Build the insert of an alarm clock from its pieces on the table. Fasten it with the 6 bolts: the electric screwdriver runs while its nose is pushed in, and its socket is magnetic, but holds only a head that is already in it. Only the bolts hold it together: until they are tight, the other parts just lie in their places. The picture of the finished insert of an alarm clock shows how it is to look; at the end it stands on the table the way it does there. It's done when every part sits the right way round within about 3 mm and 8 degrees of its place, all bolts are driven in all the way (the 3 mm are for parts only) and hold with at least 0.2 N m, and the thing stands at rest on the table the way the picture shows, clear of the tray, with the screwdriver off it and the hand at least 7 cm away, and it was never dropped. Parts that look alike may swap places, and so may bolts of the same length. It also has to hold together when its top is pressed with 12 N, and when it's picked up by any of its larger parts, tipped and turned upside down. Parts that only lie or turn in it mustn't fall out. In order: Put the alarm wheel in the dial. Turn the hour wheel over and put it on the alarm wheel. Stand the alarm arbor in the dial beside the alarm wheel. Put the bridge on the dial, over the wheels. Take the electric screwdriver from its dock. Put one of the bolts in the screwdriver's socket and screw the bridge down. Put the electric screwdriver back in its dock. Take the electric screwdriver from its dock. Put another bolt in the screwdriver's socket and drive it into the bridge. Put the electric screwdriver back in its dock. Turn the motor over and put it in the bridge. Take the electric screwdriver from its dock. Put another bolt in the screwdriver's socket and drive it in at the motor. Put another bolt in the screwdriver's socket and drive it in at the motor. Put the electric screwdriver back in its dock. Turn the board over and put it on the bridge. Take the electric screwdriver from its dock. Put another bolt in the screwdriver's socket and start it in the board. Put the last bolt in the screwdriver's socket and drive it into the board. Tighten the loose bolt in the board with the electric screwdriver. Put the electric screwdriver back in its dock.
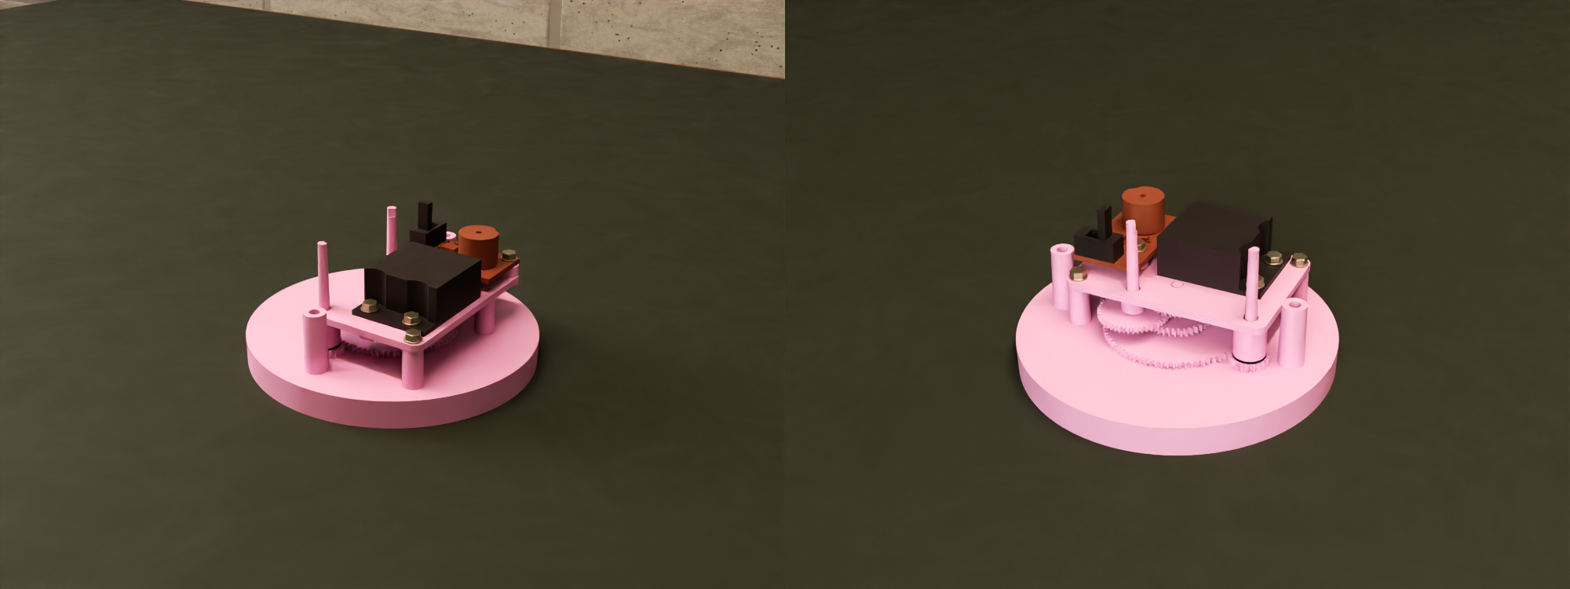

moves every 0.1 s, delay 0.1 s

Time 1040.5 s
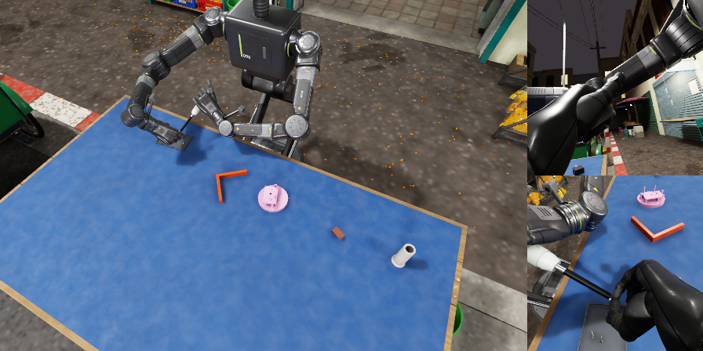C554 R406744485519580557581520446000t518539606i519551608m506545563r489543556l478542551e382699545 L431726530459528587547588494000t567405580i522453586m505462578r489465574l471453575e533722470

hold
hold
hold
hold
Lm500500495
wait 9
Rt502504498i501495497
Rt502503499i501496498
Ri501497498m500500501r500500501l500500501
Rt501502499m500499502r500499502
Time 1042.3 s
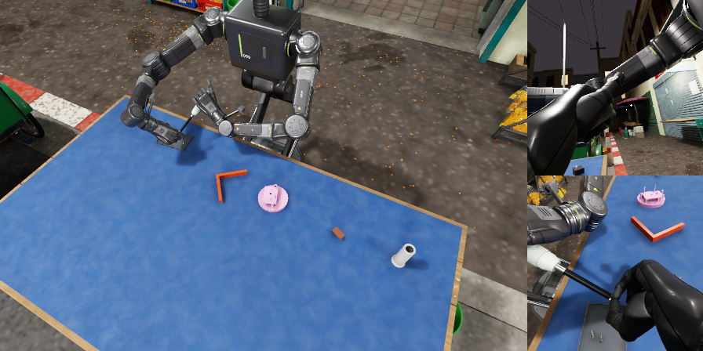C554 R406744485519580557581520446000t518539606i520551608m506545563r490543557l478542551e382699545 L431726530459528587547588494000t567405580i521454586m505462578r489465574l471453575e533722470

Ri500498499m500499503l501499502
Rm500499503r500499502l501499502
Rt501501499m500500503r500499502l501499502
Rm500500503r500499502l501499502 Lr500500496
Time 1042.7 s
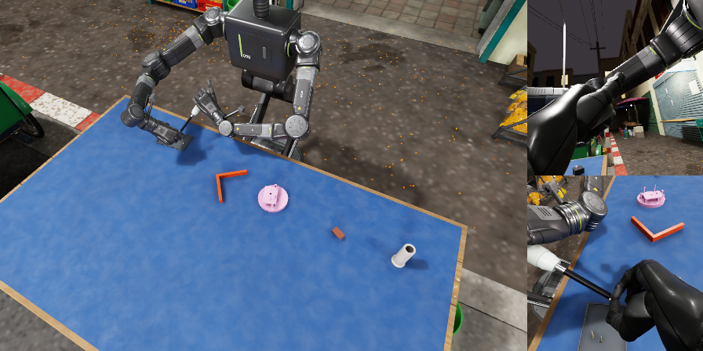C554 R406744485519580557581520446000t518538606i519551608m506544566r490542559l478541554e382699545 L431726530459528587547588494000t567405580i521454586m505462578r489465574l471453575e533722470

Rr500500502
Rm500500502r500500502 L502498501
Ri500499499l500500501 L503498502
L504497503
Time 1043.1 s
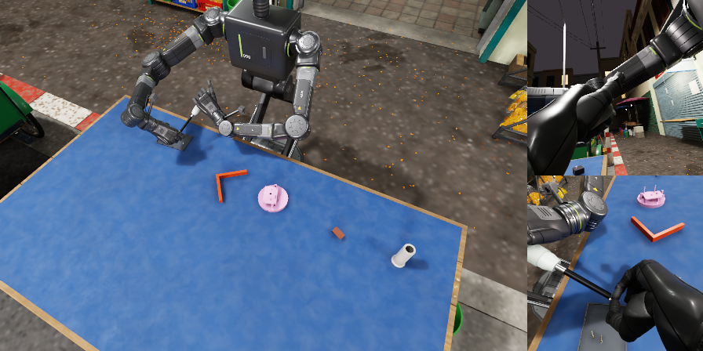C554 R406744485519580557582520446000t518538606i519551608m506544569r490541561l479540555e382699545 L431726530459528587547588494000t567405580i521454586m505462578r489465574l471453575e534722470

R501500501m500500501 L504496504
Rt499501500 L504496505i500501496l500501498
R501498500 L504496504
R501498500l500500501 L504496503
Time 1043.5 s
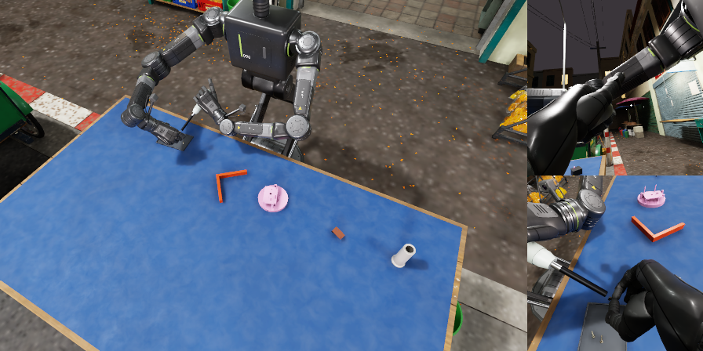C554 R406744485519580557582520446000t518538606i519551608m506544569r490541562l479540556e382699545 L432725531459528587547588494000t567405580i521454586m505462578r489465574l471454575e535722470

L503496502m500500495r500500496
Rt500501499
hold
Li500501496r500500495
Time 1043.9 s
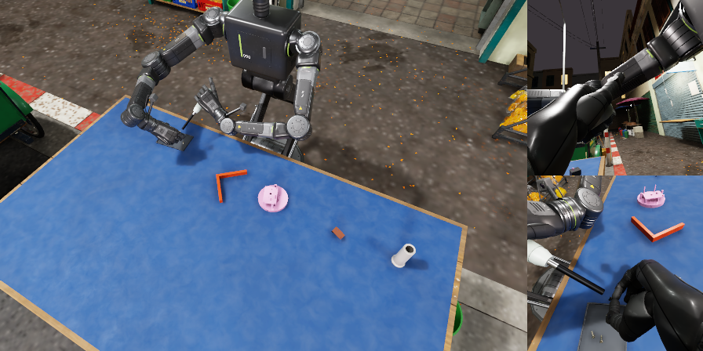C554 R406744485519580557581520446000t518538606i519551608m506544569r490541562l478540556e382699545 L433725532459528587547588494000t567405580i521454586m505463578r489465573l471454575e535722470

hold
Rr500500501
Lm500500495
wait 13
Rt501503499i501496498r500500499
Rt501506498i501494497m500500498r500500497l501501498
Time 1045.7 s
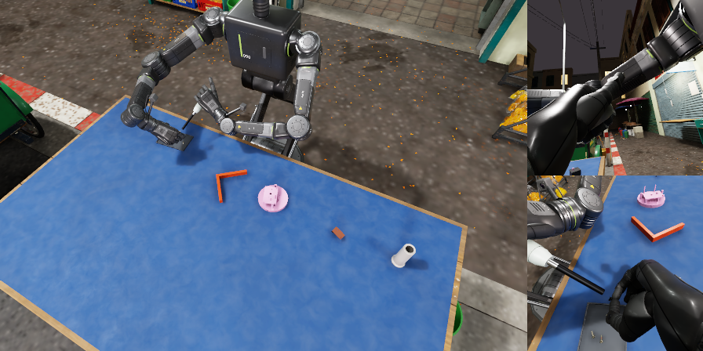C554 R406744485519580557582520446000t518538606i519551608m506544569r490541562l478540557e382699545 L433725532459528587547588494000t567405580i521454586m505463577r489466573l471454575e535722470

Rm500500497
Rt501506497r500501497l501501498
Ri501494496m500500497r500501497l500500498
Rm500500497l500500498
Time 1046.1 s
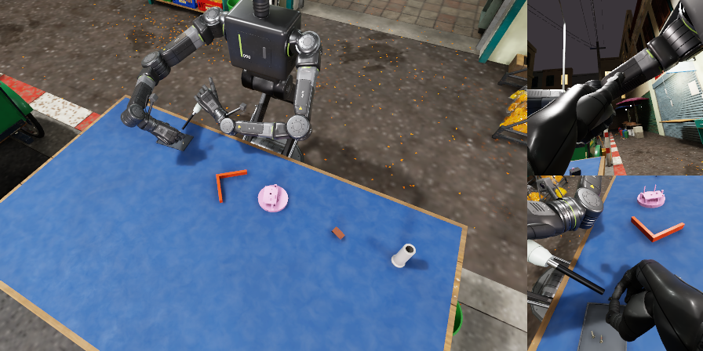C554 R406744485519580557582520446000t518539606i519551608m507544566r490542559l479541554e382699545 L433725532459528587547588494000t567405580i521454586m505463577r489466573l471454575e535722470

Rr500501497l500500498
Rm500501498l500501498
hold
Rm500501499
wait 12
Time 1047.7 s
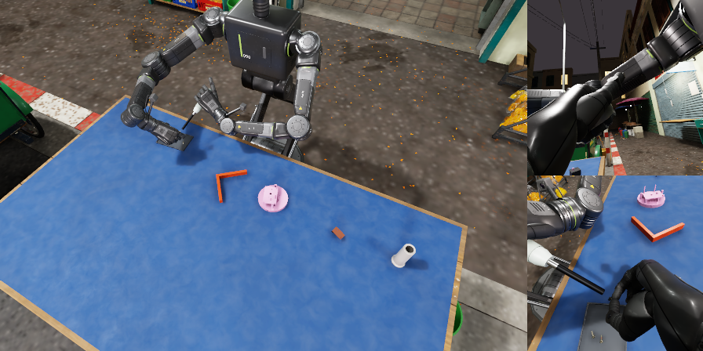C554 R406744485519580557582520446000t518539606i519551608m507545563r490543556l478542551e382699545 L433725532459528587547588494000t567405580i521454586m505463577r489466573l471454575e535722470

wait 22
L499500499
L496501498
L495501497
L498501498
L500500498
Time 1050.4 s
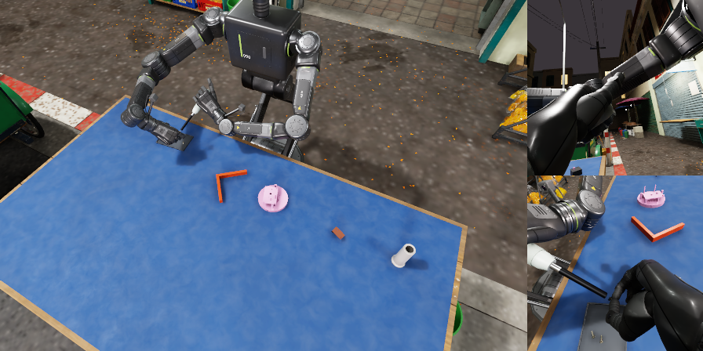C554 R406744485519580557582520446000t518539606i519551608m507545563r490543556l478542551e382699545 L431726531459528587547588494000t567405580i521454586m505463577r489466573l471454575e533722470

L500499499
L500499499
hold
L501499500
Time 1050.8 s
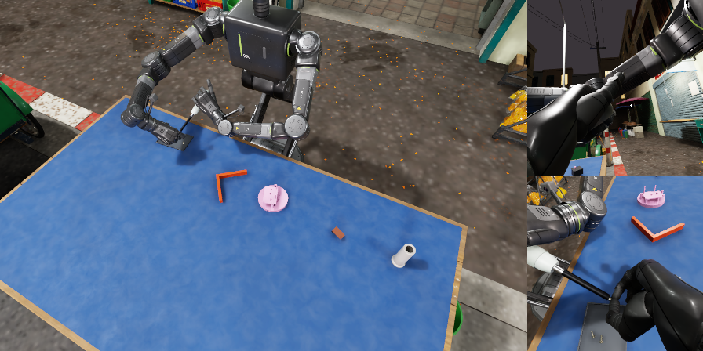C554 R406744485519580557582520446000t518539606i519551608m507545563r490543556l478542551e382699545 L430726530459528587547588494000t567405580i521454586m505463577r489466573l471454575e533722470

hold
hold
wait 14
Rt500506497
L502499500498501498500
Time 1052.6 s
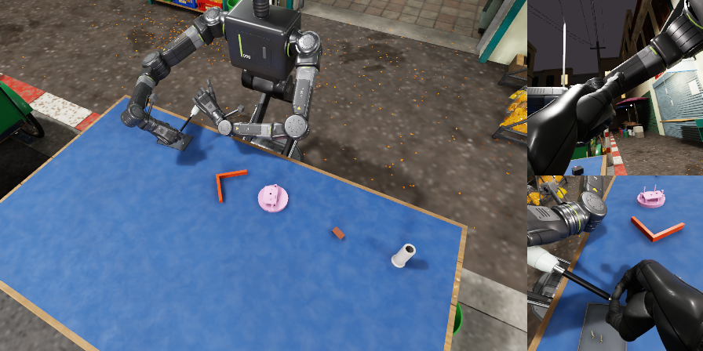C554 R406744485519580557582520446000t518539606i519551608m507545563r490543556l478542551e382699545 L430726530459528587547588494000t567405580i521454586m505463577r489466573l471454575e533722470

L503500500496503496500
L503501500494504494500
L503501500493504493500
L504501499494504493500
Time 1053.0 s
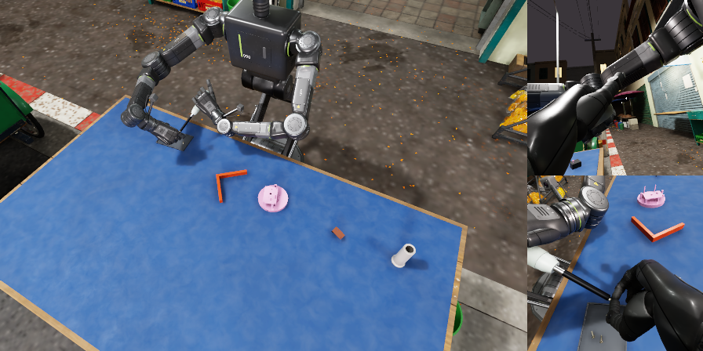C554 R406744485519580557582520446000t518539606i519551608m507545563r490543556l478542551e382699545 L431727530466537586553583486000t567405580i521454586m505463577r489466573l471454575e531716466

Rt501506497 L504501499494504494500
L504501499494504494500
L503499499494504493500i500501495m500500494
L503499499494505493500
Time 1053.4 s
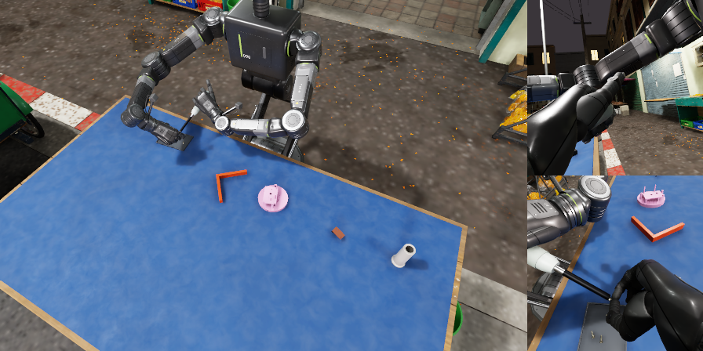C554 R406744485519580557582520446000t518539606i519551608m507545563r490543556l478542551e382699545 L433728530475546585560577476000t567405580i521454586m505463577r489466573l471454575e529708463

L503499499493505493500
L503500499494504494500
L503500499494504494500
L504500499494504494500
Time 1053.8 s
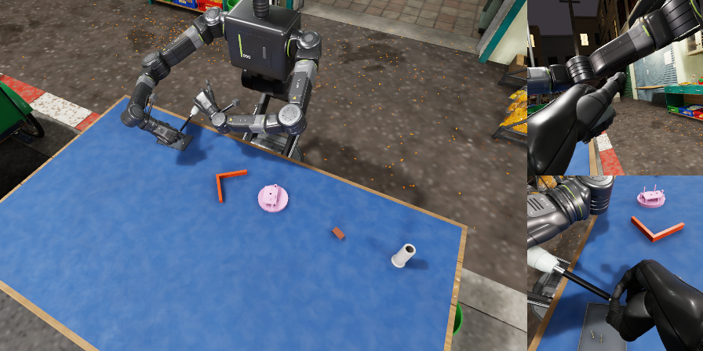C554 R406744485519580557582520446000t518539606i519551608m507545563r490543556l478542551e382699545 L434729529485555582565568466000t567405580i521454585m505463577r489466573l471454575e525700460

L504499499494504494500
L504499499494504494500
L504499499493504494500
L503499499495503496500
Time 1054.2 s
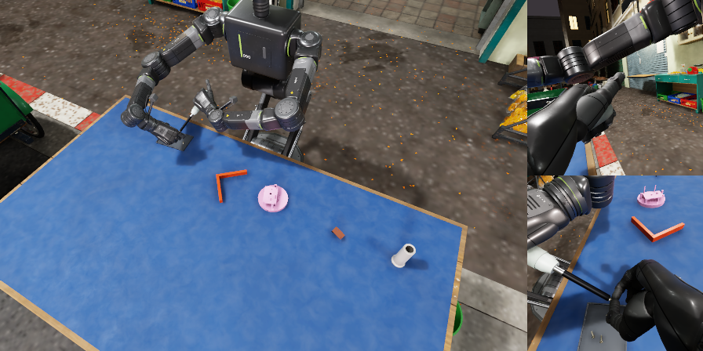C554 R406744485519580557582520446000t518539606i519551608m507545563r490543556l478542551e382699545 L435730528495563578568559457000t567405580i521454585m505463577r489466573l471454575e522691459

hold
hold
hold
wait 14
L502498500498501499500
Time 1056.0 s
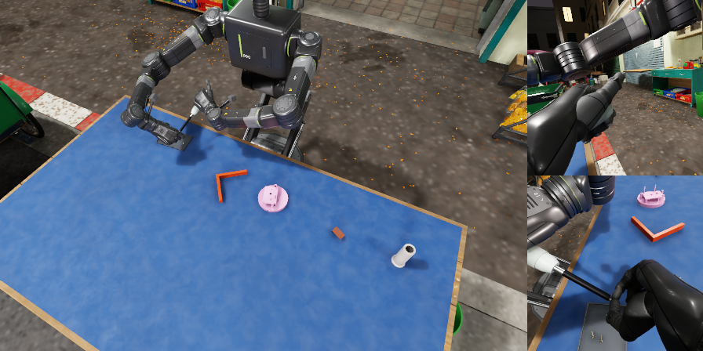C554 R406744485519580557582520446000t518539606i519551608m507545563r490543556l478542551e382699545 L436730528497564577569557455000t567405580i521454585m505463577r489466573l471454575e521690459

L503498499496502497500
L503499498495503495500
L503499498494504493500
L503499498493505493500
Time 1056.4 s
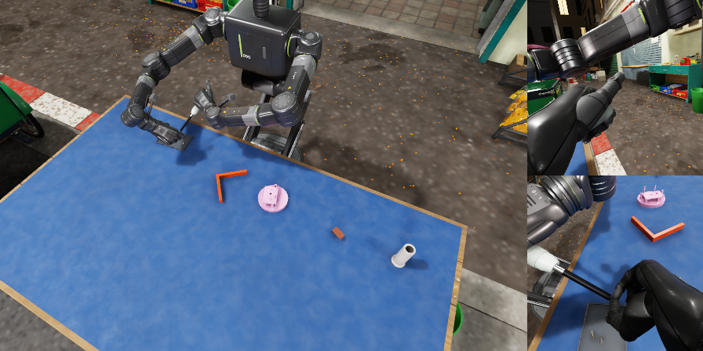C554 R406744485519580557581520446000t518539606i519551608m507545563r490543556l478542551e382699545 L437730528503567574570551451000t567405580i521454585m505463577r489466573l471454575e518684459

L503499498493505494500
L503498498494504494500
L504498498494504494500
L504498497494504494500
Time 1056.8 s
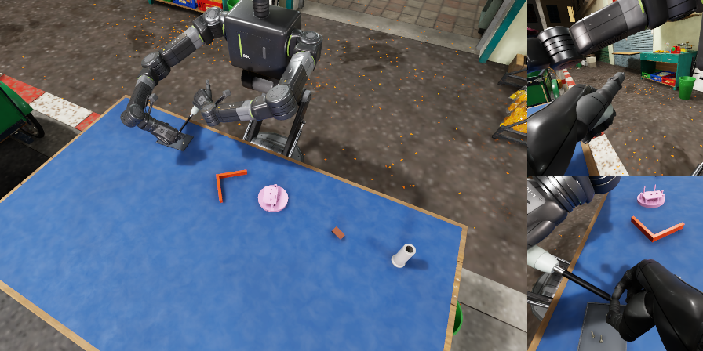C554 R406744485519580557582520446000t518539606i519551608m507545563r490543556l478542551e382699545 L438730527515572567571540442000t567405580i521454585m505463577r489466573l471454575e514677460

L504499498494504493500
L503498498494504493500
L504498498494504494500
L504498498494504494500
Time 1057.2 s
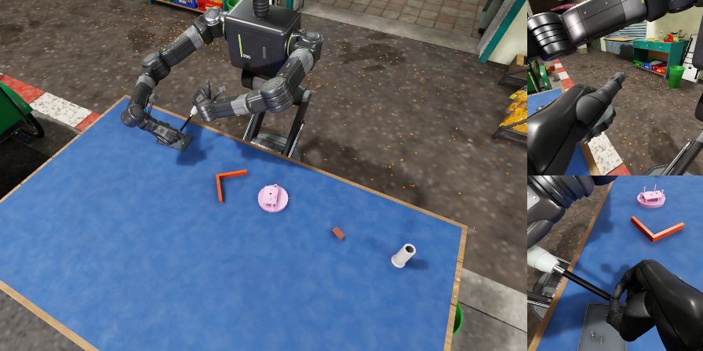C554 R406744485519580557582520446000t518539606i519551608m507545563r490543556l478542551e382699545 L439730525526575560571527435000t567405580i521454585m505463577r489466573l471454575e509670462

L504498498494504494500
L503498498494504494500i500501495
L502498498494504494500
L502499499494504495500
